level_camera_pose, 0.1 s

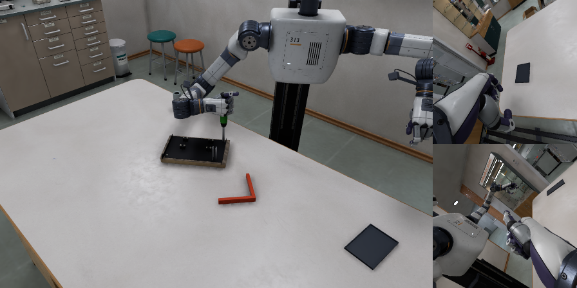R 75 624 1192, 74 -5 67, 67 -5 -74, 0, tips 54 100 78, 23 35 61, 6 28 62, -10 29 66, -28 40 74. L 605 600 843, 0 100 0, 29 0 96, 29, tips 16 -17 107, 16 -77 107, 6 -44 74, -10 -40 66, -21 -39 59. Base. Camera 856, 0 59 81, 100 0 0
R519656548574495567567495426000t500500500i500500500m500500500r500500500l500500500 L651650461500600500529500596029t500500500i500500500m500500500r500500500l500500500 B500500500

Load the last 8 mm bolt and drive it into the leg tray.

R517655548574492567567496426000i499501500m500503497r500502496l500501499 Lt500500499r500500499l500501501
